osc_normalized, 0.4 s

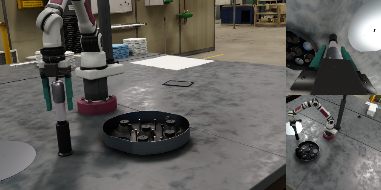R 301 -321 153, -1 0 -100, -72 -69 0, 52. Camera 1169 -741 435, -73 63 -27, 66 75 -5

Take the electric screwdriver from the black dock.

[0.004, -0.001, -0.003, -0.004, -0.004, 0.000, -0.38]
